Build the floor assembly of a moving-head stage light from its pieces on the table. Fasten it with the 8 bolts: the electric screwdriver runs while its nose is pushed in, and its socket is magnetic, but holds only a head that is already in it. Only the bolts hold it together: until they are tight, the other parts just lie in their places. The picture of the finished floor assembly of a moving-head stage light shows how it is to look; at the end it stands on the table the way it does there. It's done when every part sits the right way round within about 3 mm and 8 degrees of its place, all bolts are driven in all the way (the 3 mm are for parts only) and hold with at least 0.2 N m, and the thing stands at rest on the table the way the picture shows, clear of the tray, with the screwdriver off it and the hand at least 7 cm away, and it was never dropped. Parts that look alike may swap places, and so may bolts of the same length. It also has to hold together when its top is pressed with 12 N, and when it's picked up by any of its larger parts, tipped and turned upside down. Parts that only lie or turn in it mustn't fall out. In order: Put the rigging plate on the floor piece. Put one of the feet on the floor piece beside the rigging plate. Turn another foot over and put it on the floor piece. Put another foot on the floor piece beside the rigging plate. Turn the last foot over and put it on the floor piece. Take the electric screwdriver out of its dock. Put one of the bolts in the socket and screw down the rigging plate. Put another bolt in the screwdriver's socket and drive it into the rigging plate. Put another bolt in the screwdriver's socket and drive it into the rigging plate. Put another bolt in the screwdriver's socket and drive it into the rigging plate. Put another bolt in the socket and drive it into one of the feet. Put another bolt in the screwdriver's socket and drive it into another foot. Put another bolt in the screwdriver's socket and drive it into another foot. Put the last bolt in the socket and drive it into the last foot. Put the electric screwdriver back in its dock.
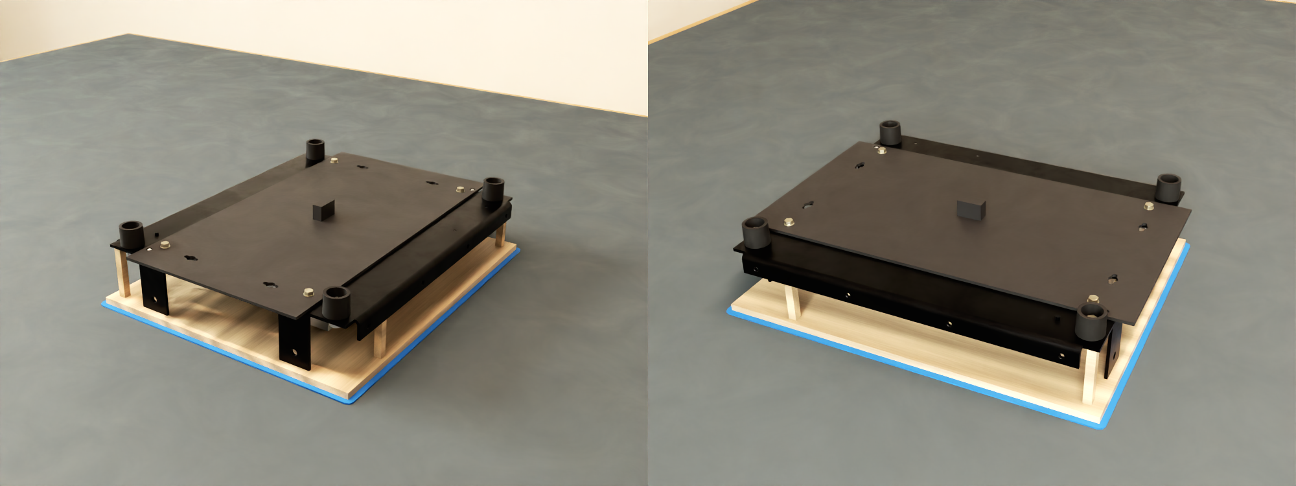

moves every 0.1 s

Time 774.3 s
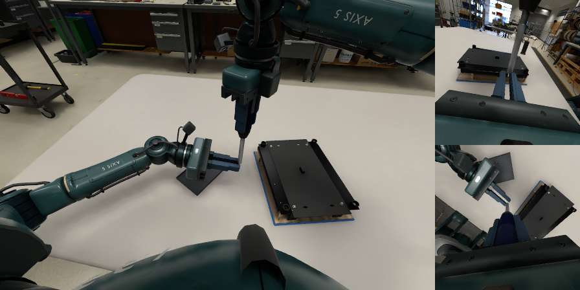C545 R514560326500600499565501576029e581518295 L514594325598515488488500401010e398585288 E510545

L487499502500500501500
L488499500496502507500
L495499496491504516500
L498504496489504523500
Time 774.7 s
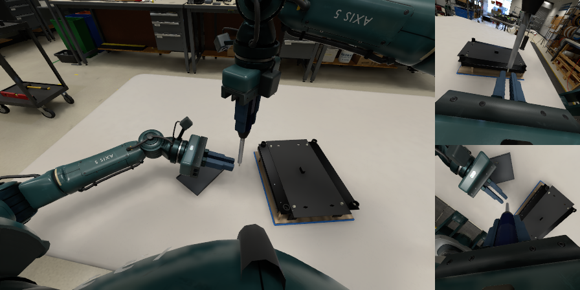C545 R514560326500600499565501576029e581518295 L510593324595525483485492401010e395579291 E510545

R501499500 L496510499488503527500
R503499498500499500500 L493515502488501528500
R506500495500497500500 L491518505489500529500
R510501492500494500500 L489520507490499529500
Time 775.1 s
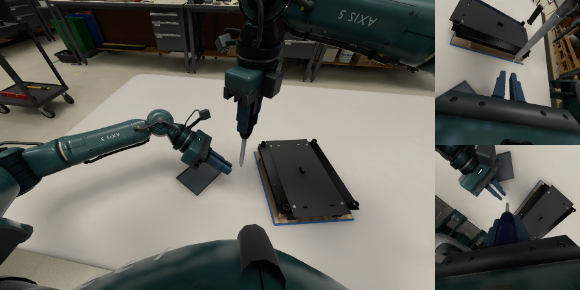C545 R515560325500600499563501577029e582518295 L507600325577558474491470405010e399567302 E510545

R515501489500491500500 L487521509491499529500
R520501485500487500500 L485522510492498529500
R523502481500483500500 L484521510493496529500
R523503480500481500500 L482518510495496530500
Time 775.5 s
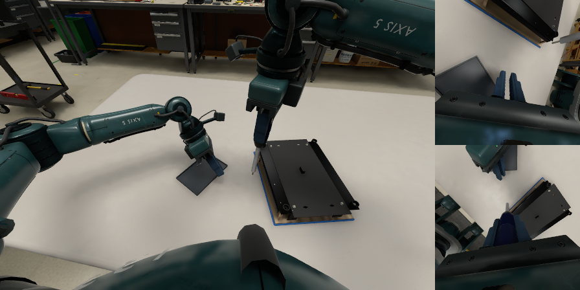C545 R523561318500600500547500588029e591520291 L501609329547582467511458410010e409560311 E510545

R522504481499480500500 L481513511497496530503
R522504482499479499500 L480509512498495529500
R523504482500479499500e523504485 L479507514499494530495
R524505482500480500500 L479505515501494530500
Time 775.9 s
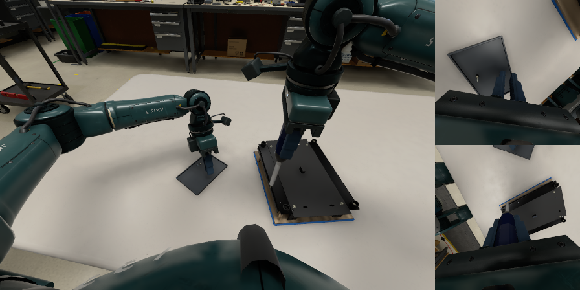C545 R532563310501600499517501598029e601523285 L491614335509594466536465413007e421554318 E510545

R523506482500482500500 L480502515502494530500
R519506485499486500500 L482500515504495528500
R514507487499490500500 L484499514505496526500
R509508491500494500500 L487499511504496521500e528488505
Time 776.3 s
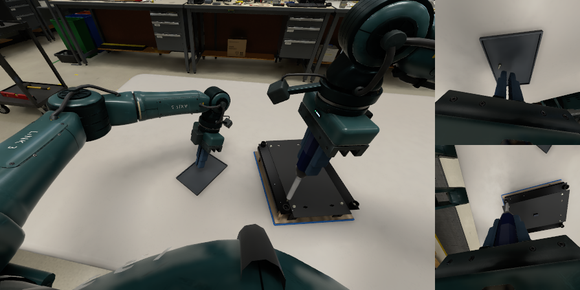C545 R541567304500600499496501600029e611528279 L484615341475592469553486416007e436550321 E510545

R503508495 L492499507503497514500e521486503
R500505498500499500500 L496499504503499508500
hold
L500501500
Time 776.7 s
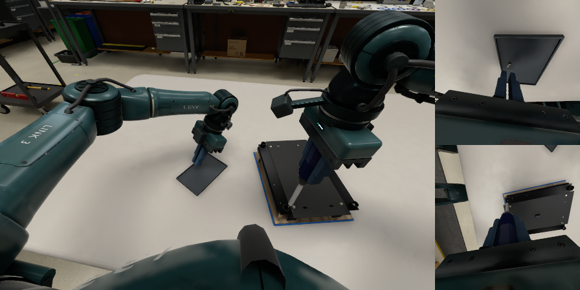C545 R542570301500600499492501600029e611529277 L481615344459587472557500418007e441546322 E510545

hold
hold
hold
hold
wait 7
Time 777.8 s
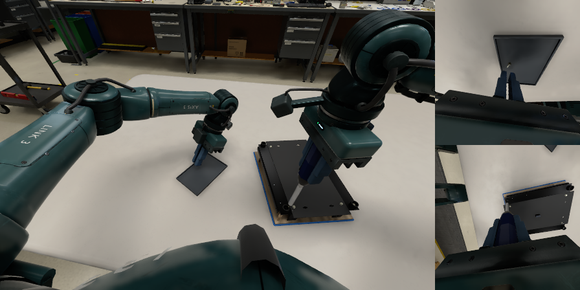C545 R542569301500600499492501600029e611528277 L481615344459587472556500417007e441546322 E510545

hold
hold
hold
hold
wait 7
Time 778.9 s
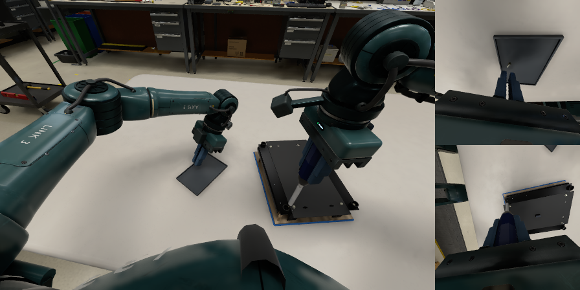C545 R542569301500600499492501600029e611528277 L481615344459587472556500417007e441546322 E510545

hold
hold
hold
hold
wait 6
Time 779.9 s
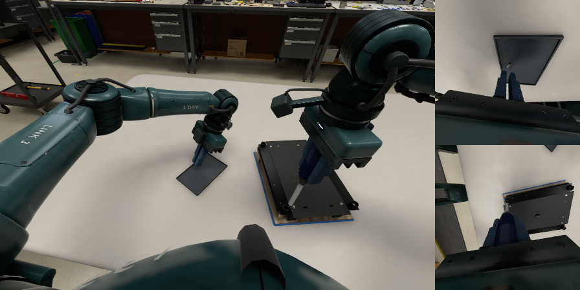C545 R542569301500600499492501600029e611528277 L481615344459587472556500417007e441546322 E510545

hold
hold
hold
hold
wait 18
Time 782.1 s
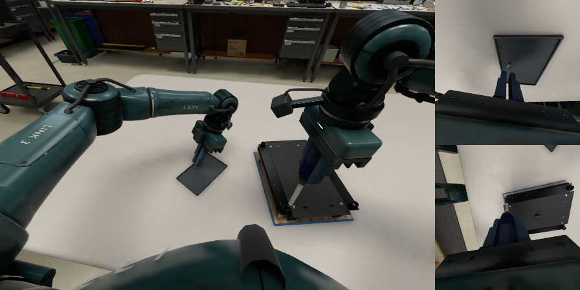C545 R542569301500600499492501600029e611528277 L481615344459587472556500417007e441546322 E510545

hold
hold
hold
hold
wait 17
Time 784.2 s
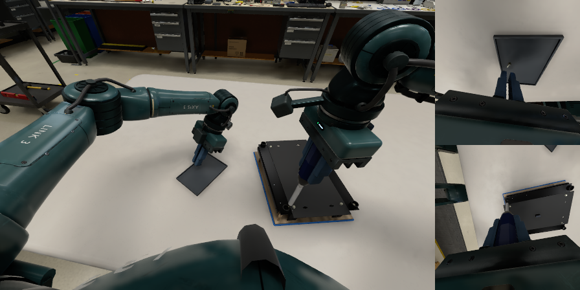C545 R542569301500600499492501600029e611528277 L481615344459587472556500417007e441546322 E510545

hold
hold
hold
hold
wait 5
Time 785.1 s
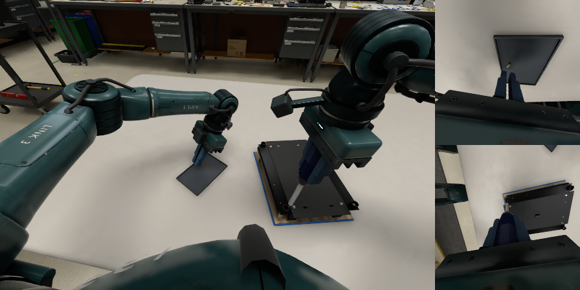C545 R542569301500600499492501600029e611528277 L481615344459587472556500417007e441546322 E510545

hold
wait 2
R499499501
R497500501
R497502501
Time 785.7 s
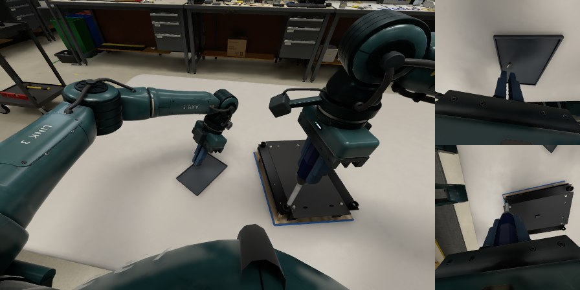C545 R541570302500600499492501600029e611528278 L481615344459587472556500417007e441546322 E510545

R498503501
R499504500
R500504500
R500504500
